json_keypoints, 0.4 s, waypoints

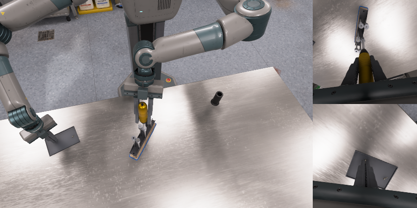R 501 -599 17, 0 1 -100, -49 87 1, 2. L 614 -170 264, 39 -14 -91, 34 94 0, 33. Camera 922 -217 922, -48 15 -87, 25 97 3
{"right": {"points": [500.7, -600.6, 136.7, 506.0, -608.6, 16.6, 495.4, -589.8, 16.8]}, "left": {"points": [567.2, -153.4, 372.8, 623.0, -144.8, 263.6, 604.9, -194.8, 263.4]}}

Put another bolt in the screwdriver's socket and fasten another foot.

{"right": {"points": [502.5, -587.0, 170.5, 511.2, -584.7, 50.4, 498.1, -569.6, 51.4]}, "left": {"points": [567.3, -153.4, 376.6, 617.5, -160.2, 267.4, 610.6, -179.3, 267.3]}}
